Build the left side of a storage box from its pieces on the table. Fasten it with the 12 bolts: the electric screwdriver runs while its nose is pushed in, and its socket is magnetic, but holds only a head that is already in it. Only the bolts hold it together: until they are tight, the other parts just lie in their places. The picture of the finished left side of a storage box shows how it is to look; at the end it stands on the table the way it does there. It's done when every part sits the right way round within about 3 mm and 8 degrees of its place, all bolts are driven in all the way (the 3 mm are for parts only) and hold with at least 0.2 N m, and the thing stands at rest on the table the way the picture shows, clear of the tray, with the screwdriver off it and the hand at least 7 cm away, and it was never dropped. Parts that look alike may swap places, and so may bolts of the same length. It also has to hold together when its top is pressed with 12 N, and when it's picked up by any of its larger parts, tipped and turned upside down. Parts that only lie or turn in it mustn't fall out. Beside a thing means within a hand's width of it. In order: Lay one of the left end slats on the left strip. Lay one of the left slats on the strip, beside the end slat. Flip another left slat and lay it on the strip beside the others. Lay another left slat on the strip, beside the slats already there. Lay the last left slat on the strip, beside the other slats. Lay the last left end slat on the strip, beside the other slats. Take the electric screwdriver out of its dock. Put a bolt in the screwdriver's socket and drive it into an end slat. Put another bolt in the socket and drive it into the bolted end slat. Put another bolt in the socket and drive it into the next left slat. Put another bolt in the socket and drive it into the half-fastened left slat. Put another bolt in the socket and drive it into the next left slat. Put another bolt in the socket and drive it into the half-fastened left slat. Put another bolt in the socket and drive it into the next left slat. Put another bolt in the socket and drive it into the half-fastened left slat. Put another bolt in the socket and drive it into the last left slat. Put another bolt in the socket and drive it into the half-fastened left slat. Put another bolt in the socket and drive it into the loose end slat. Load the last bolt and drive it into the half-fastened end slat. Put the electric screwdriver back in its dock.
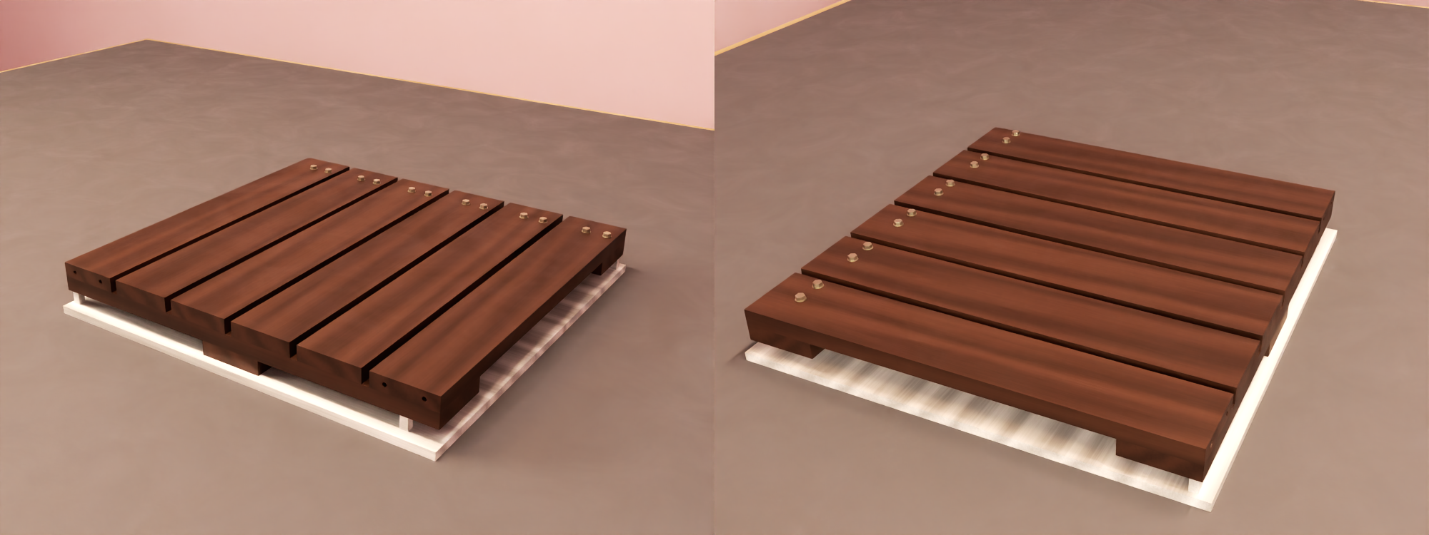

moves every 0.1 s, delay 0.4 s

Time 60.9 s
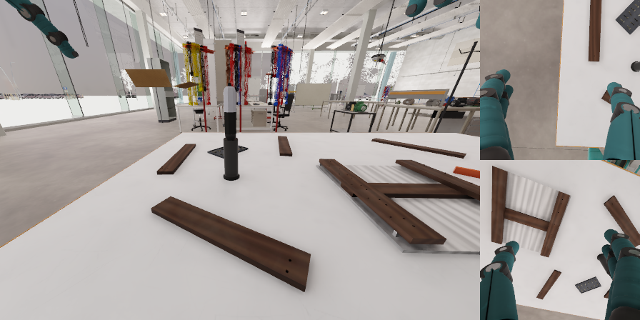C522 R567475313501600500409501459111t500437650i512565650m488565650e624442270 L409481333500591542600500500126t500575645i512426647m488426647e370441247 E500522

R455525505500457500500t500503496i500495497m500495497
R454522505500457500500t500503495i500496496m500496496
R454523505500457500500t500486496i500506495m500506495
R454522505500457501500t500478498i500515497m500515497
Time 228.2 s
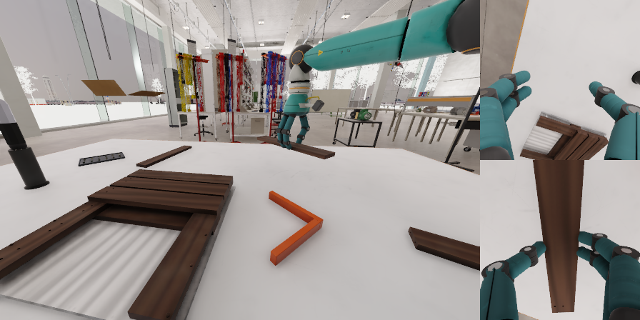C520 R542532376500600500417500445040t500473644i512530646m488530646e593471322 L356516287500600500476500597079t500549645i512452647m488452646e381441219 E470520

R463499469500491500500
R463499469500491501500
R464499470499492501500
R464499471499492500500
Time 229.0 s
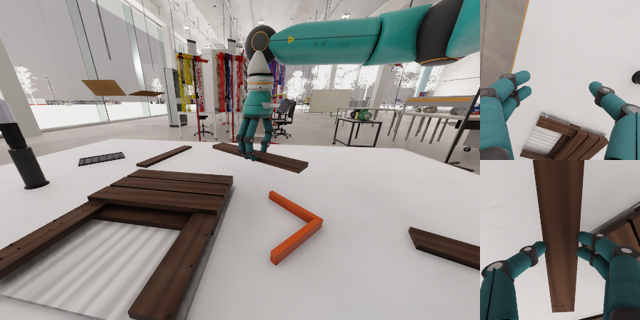C520 R510532349500600500434500425040t500473644i512530646m488530646e581475327 L356516287500600500476500597079t500549645i512452647m488452646e381441219 E470520

R463501470500491501500
R464501469500491500500
R463500468500492500500
R463500468500492500500
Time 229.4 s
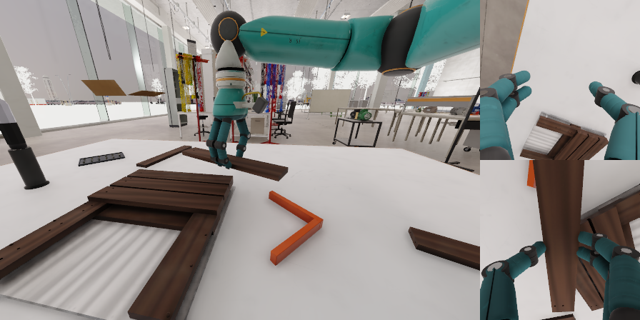C520 R494531337500600500444500417040t500473644i512530646m488530646e568478330 L356516287500600500476500597079t500549645i512452647m488452646e381441219 E470520

R463500469500491500500
R463500471500491501500
R466499473500492501500
R471498477500494500500
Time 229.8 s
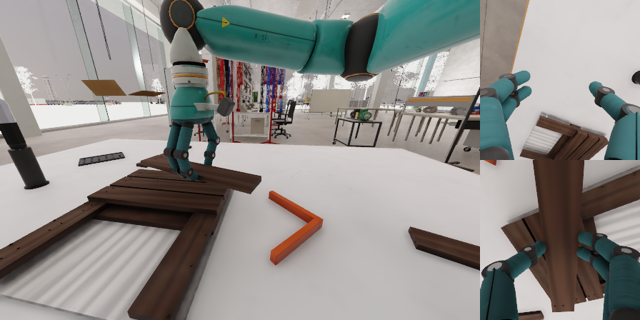C520 R478531324500600500455500411040t500473644i512530646m488530646e552480330 L356516287500600500476500597079t500549645i512452647m488452646e381441219 E470520

R479499483500496500500
R487499489500497501500
R494499495
hold
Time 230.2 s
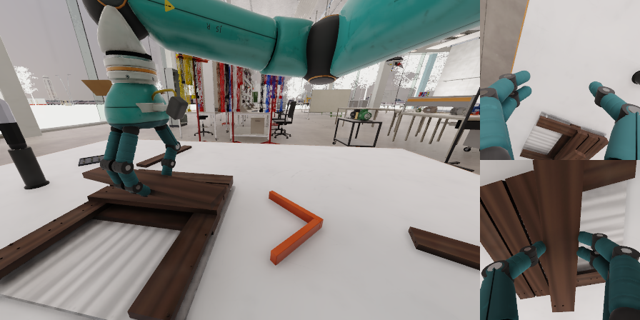C520 R462531311500600500467500406040t500473644i512530646m488530646e534482327 L356516287500600500476500597079t500549645i512452647m488452646e381441219 E470520

R500500500
hold
hold
hold
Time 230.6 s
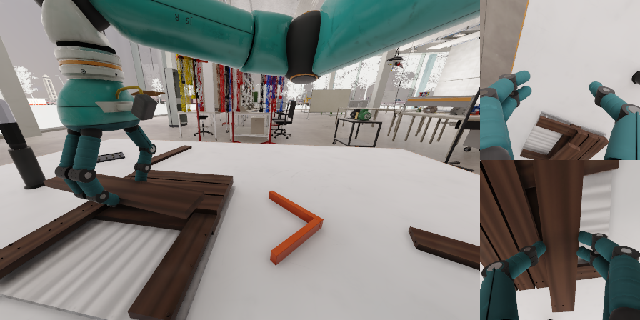C520 R455531306500600500472500404040t500473644i512530646m488530646e527481325 L356516287500600500477500597079t500549645i512452647m488452646e381441219 E470520

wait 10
Ri500474491
hold
hold
hold
hold
hold
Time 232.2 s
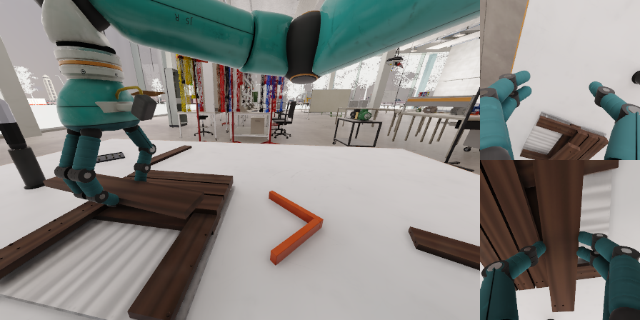C520 R455531306499600500471500404040t500473644i512530646m488530646e527482325 L356516287500600500476500597079t500549645i512452647m488452646e381441219 E470520

R500500500
R500503501500499500500
R501507501
R501513500
R501518500499499500500
R501521500
R501520500500499500500
R501517500
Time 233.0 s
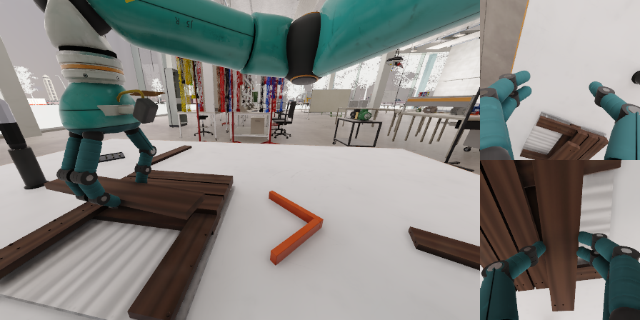C520 R455533306500600500472500404040t500472644i512530646m488530646e527482325 L356516287500600500476500597079t500549645i512452647m488452646e381441219 E470520

R501514500500499500500
R500510500
R500508500
R500506500
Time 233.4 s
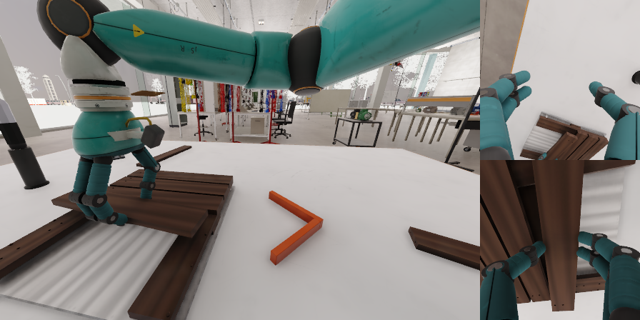C520 R456541306500600500474500404040t500472644i512530646m488530646e528487325 L356516287500600500476500597079t500549645i512452647m488452646e381441219 E470520

R500504500
R500502500
R500502500
hold
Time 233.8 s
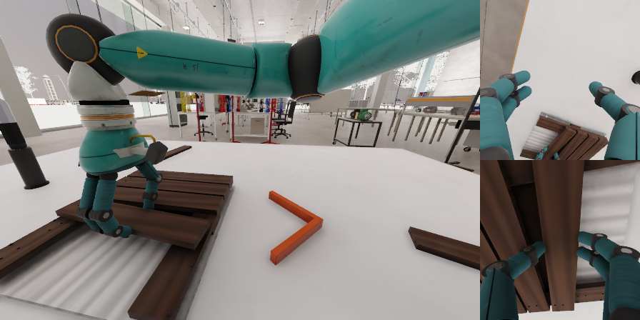C520 R456546306500600500474500403040t500472644i512530646m488530646e529489324 L356516287500600500476500597079t500549645i512452647m488452646e381441219 E470520

hold
hold
hold
hold
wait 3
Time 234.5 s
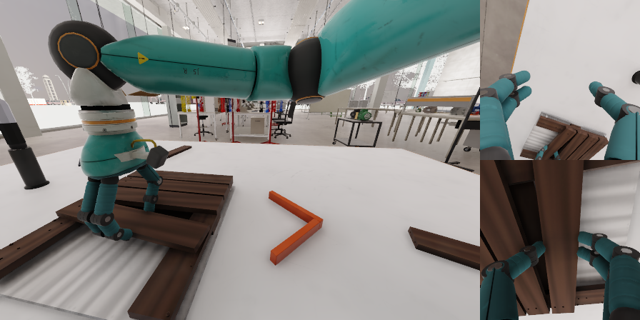C520 R456547306500600500474500403040t500472644i512530646m488530646e529490324 L356516287500600500476500597079t500549645i512452647m488452646e381441219 E470520

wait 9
R499502500
hold
R499501501
hold
hold
hold
hold
R500502501
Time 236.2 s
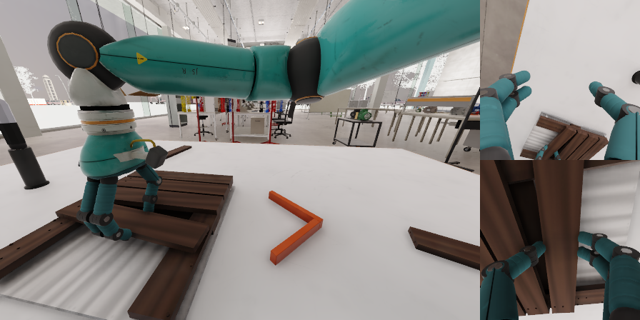C520 R456547306500600500474500403040t500472644i512530646m488530646e528490324 L356516287500600500476500597079t500549645i512452647m488452646e381441219 E470520

hold
R499501501
Rt500527490m500477493
Rt500526491i500476492m500478494
R500502500t500521494i500480495m500482496
Rt500508498i500492499m500493499
Rt500500499i500501500m500501500
Rt500499500i500502500m500502500
Rt500498500i500503500m500503500
R500501500t500499500
hold
